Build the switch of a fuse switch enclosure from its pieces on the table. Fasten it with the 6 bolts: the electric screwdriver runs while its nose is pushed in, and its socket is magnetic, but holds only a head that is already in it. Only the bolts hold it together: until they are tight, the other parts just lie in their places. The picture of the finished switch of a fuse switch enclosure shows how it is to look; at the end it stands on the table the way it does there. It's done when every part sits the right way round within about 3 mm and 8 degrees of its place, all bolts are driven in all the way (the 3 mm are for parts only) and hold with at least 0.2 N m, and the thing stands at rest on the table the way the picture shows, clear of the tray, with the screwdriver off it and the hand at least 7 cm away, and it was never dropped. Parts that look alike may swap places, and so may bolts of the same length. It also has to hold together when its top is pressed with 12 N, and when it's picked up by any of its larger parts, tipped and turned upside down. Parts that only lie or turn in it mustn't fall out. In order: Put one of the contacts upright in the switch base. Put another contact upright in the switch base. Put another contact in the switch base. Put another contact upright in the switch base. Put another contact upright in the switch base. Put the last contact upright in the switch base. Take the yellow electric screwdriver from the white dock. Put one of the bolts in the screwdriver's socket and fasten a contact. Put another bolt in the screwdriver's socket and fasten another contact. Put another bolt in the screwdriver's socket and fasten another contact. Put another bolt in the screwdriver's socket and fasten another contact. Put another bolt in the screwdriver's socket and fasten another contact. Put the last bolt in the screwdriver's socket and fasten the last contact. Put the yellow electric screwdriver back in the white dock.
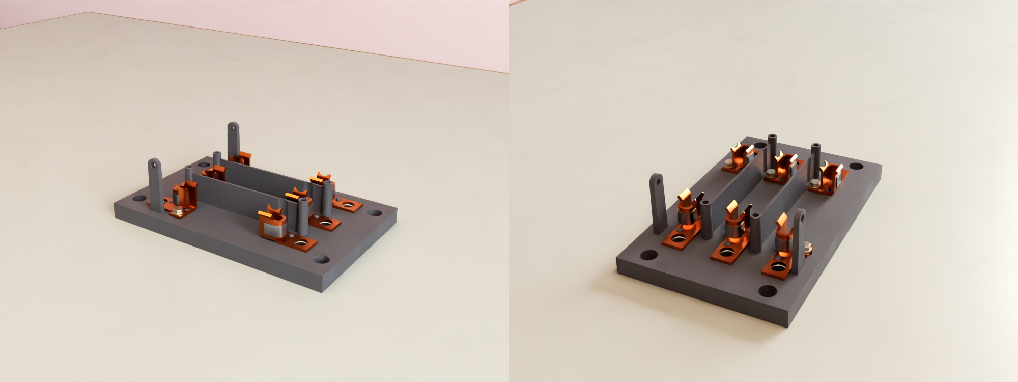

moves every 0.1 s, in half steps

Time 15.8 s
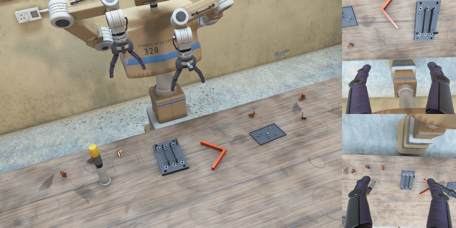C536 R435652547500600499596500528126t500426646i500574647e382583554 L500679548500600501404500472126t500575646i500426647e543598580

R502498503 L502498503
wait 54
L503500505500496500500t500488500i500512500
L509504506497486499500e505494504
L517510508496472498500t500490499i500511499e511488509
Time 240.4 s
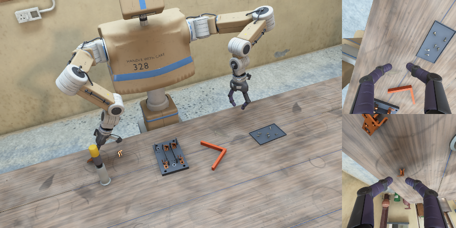C536 R385734509449586505486498401028t500478646i500522647e391630500 L559716548500600499572500430032t500524646i500476647e591626585

R480524492 Le498500497
R487516499
hold
hold
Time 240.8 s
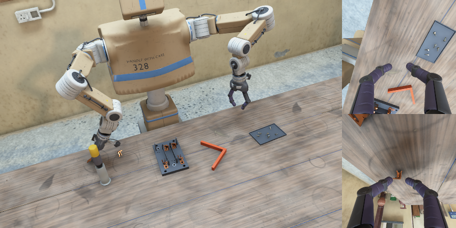C536 R381739507447585504493501400028t500478646i500522647e390634500 L559716548500600499572499430032t500524646i500476647e591626585

hold
hold
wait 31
R495504503
R492510503
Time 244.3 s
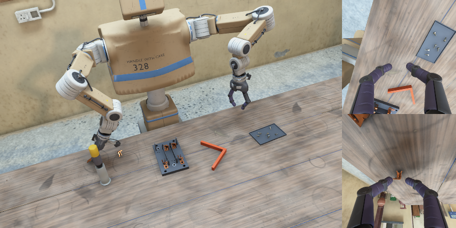C536 R381739507448585504493501400028t500478646i500522647e390634500 L559716548500600499572500430032t500524646i500476647e591626585

R488520503
R485526503499500498500e483532500
R485522503
R489514502e481524501
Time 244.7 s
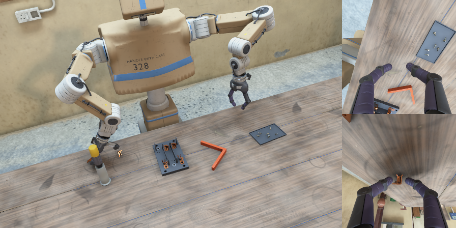C536 R379744508448585504493501400028t500478646i500522647e387639500 L559716548500600499572499430032t500524646i500476647e591626585

hold
R498500501
hold
Rt500505500i500495500
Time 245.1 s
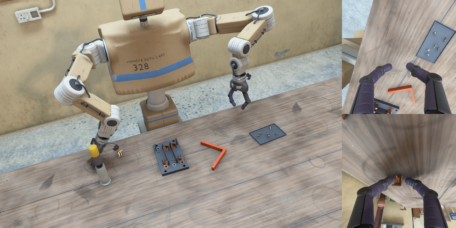C536 R378745508448585504493501400027t500478646i500522647e386641500 L559716548500600499572500430032t500524646i500476647e591626585

hold
Rt500505500i500495500
Rt500505500i500495500
Rt500505500i500495500
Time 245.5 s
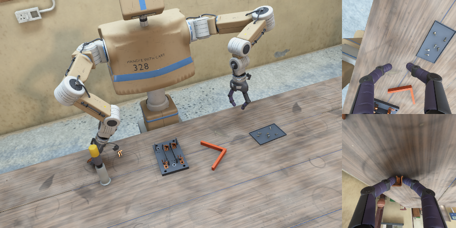C536 R378745508448585504493501400014t500485646i500516647e386641500 L559716548500600499572500430032t500524646i500476647e591626585

Rt500505500i500495500
Rt500505500i500494500
Rt500501500i500498499
Rt500504498i500493497
